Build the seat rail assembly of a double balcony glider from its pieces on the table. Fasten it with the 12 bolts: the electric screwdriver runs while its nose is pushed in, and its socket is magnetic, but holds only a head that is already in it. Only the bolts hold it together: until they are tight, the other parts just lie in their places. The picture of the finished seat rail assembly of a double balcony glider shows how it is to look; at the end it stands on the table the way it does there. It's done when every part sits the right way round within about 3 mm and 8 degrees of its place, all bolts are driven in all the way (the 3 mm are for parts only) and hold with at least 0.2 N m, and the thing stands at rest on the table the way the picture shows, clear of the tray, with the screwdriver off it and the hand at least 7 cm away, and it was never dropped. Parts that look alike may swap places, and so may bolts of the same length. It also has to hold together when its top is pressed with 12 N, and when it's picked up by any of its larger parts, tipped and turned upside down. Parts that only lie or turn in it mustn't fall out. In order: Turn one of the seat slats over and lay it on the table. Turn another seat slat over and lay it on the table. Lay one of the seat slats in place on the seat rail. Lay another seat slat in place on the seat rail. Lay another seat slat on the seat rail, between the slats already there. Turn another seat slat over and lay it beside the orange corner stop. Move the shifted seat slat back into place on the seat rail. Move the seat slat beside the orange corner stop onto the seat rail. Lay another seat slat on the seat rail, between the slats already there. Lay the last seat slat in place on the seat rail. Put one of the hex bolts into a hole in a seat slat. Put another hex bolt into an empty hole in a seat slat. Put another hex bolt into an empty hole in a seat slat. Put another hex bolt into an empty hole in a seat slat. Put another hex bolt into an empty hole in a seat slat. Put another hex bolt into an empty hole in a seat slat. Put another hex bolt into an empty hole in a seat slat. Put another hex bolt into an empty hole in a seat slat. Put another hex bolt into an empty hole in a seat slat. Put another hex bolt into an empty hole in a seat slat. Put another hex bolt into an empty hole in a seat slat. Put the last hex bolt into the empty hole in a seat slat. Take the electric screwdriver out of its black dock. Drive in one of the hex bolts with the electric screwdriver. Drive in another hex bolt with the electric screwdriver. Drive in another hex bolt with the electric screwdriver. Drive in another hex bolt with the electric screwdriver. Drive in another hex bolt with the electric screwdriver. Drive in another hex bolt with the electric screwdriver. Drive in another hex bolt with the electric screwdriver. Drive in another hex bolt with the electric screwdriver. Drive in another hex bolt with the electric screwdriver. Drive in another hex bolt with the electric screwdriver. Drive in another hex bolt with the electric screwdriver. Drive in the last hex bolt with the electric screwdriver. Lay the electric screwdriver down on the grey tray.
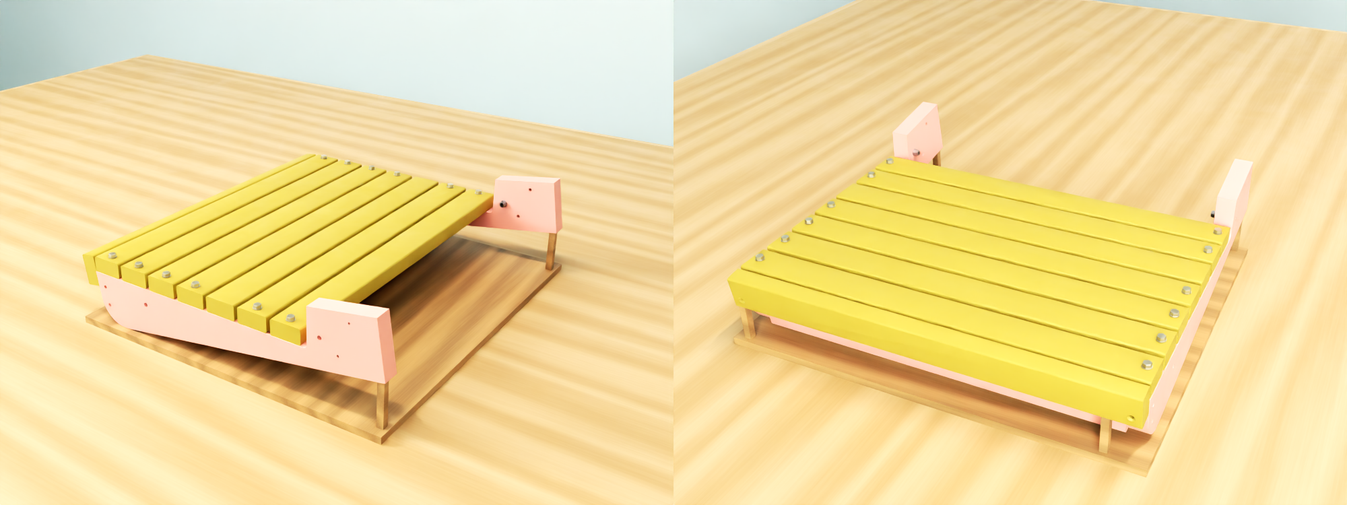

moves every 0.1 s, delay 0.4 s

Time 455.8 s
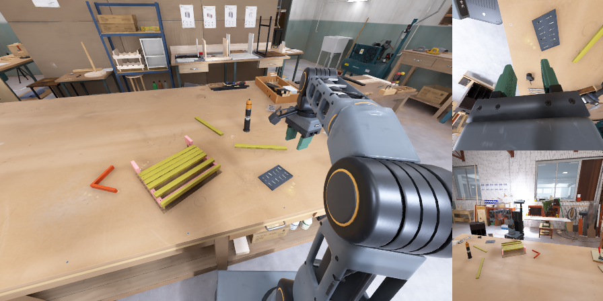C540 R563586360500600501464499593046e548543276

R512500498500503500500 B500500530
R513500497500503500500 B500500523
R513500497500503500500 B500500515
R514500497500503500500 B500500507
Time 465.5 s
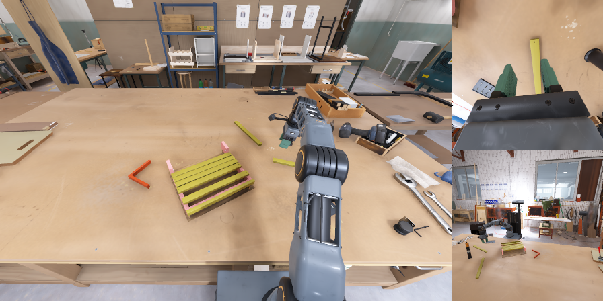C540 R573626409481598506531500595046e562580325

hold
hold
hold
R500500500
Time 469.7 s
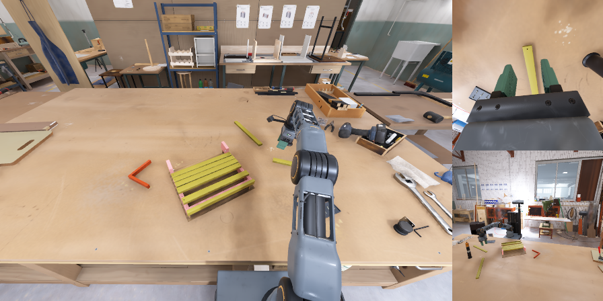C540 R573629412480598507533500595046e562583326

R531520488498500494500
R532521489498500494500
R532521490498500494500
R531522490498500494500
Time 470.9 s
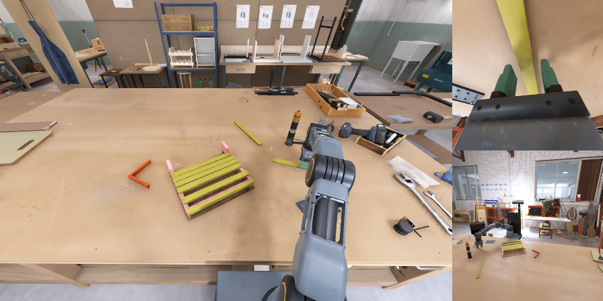C540 R605654400500600500533500594046e573586324

hold
hold
hold
hold
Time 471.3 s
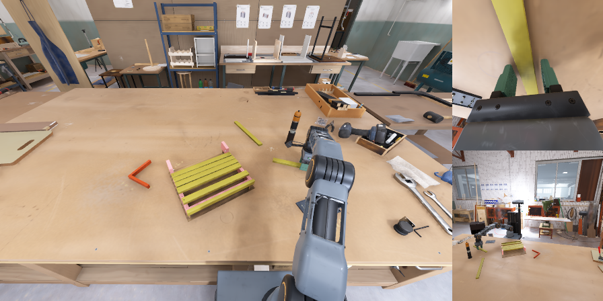C540 R605656400500600500534500594046e573587325

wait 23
R500500500500500500460
R500500500500500500460
R500500500500500500460
R500500500500500500460
R500500500500500500467
hold
hold
R500499500
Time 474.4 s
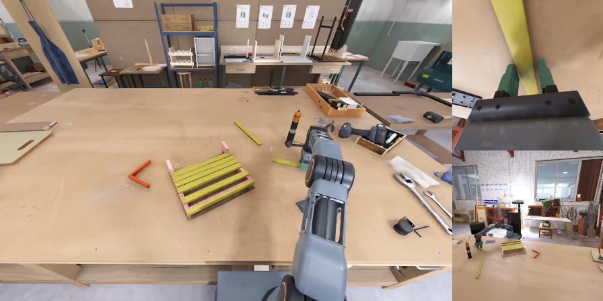C540 R605656400500600500534500594028e573587325

R500497500
R499492499
R498488498
R495484497500499500500
R491480495
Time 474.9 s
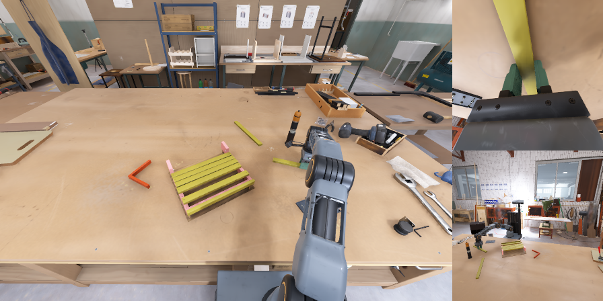C540 R605655400500600500534500594026e573586324

R484478493500498500500
R478478492500496500500
R472479491500495500500
R469481489500495500500
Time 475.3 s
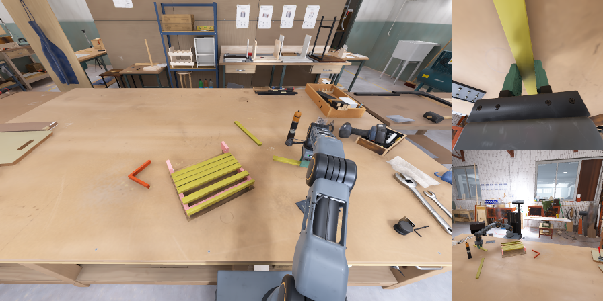C540 R603649399500600500533500594026e571581322

R468483488500494500500
R467484488500494500500
R465485487499494500500
R465486487499494501500
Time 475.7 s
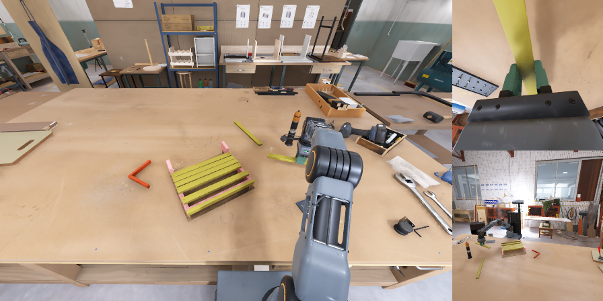C540 R593641396500600501527499596026e567573318

R464487487500494501500
R464488488500494500500
R463489487500493500500
R463489486500493500500
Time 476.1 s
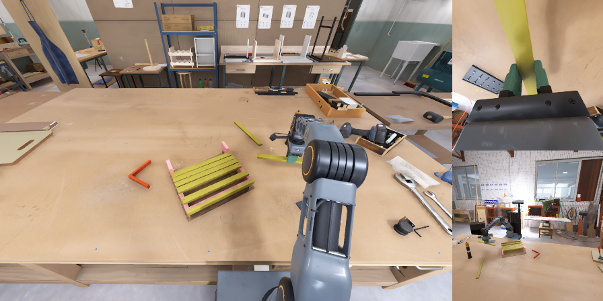C540 R576634389500600500517500599026e557561310

R464489485500494500500
R464490485499494501500
R464491486499494501500
R464490487500494500500
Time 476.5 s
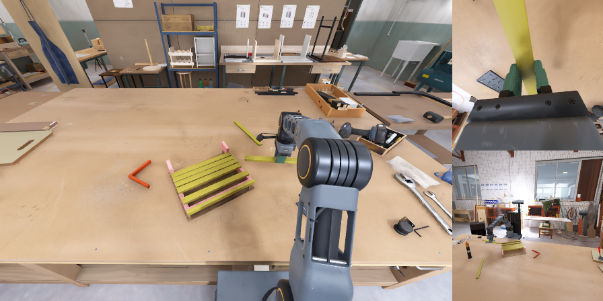C540 R560629384500600501507499600026e550555303

R464491487500494500500
R463491486500494500500
R462492486500494501500
R462493485500493501500
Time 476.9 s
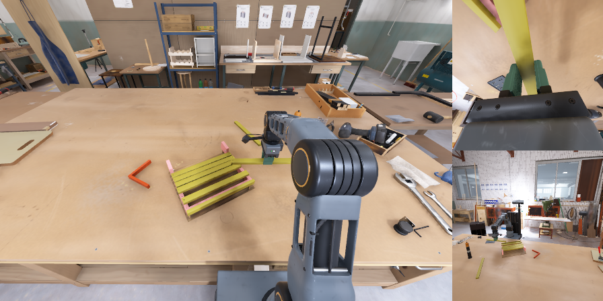C540 R546625378500600500499500600026e546552298

R463494485500494500500
R464495486500494500500
R464495486499494500500
R464494486499494501500
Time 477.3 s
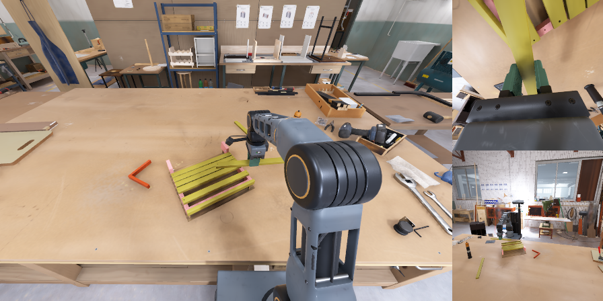C540 R528621372500600501488499599026e540548291

R463494487500494501500
R463494487500494500500
R463495487500493500500
R462497487500493501500
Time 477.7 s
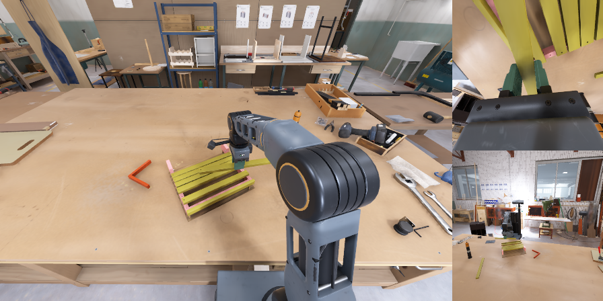C540 R512619365500600500479500598026e536547287

R463497486500494501500
R464496486500494500500
R464497487500494500500
R462500488500494500500
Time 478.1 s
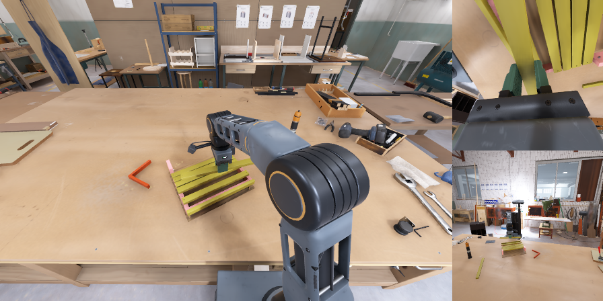C540 R495617360500600501470499595026e532547286

R462501487500494500500
R463502486500494501500
R464504486500494501500
R465506486500495500500
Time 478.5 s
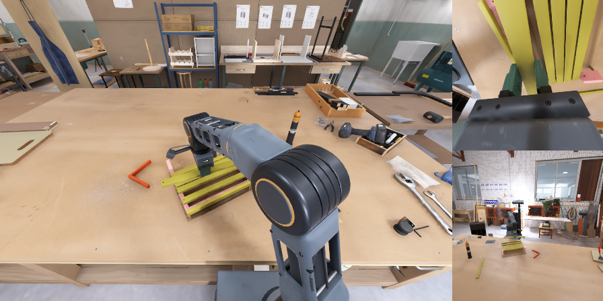C540 R479617354500600501461499592026e526549286

R471506488499497500500
R477505491499498501500
R484504494500499501500
R490503496
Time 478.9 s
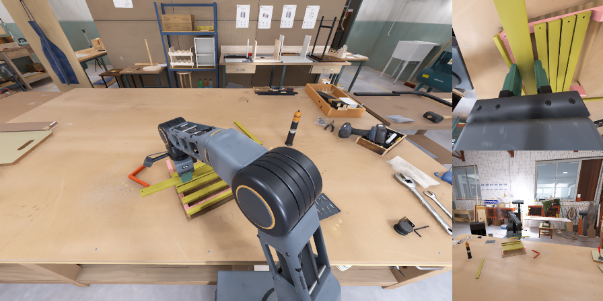C540 R463618348500600501453499589026e519551287

R496501498
hold
hold
hold
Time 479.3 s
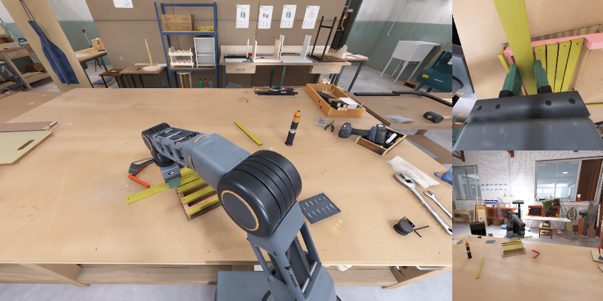C540 R456620345500600500452499588026e516553288

hold
R500500500
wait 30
R501498500
R502496501
R505494503
R510492507
R515492510
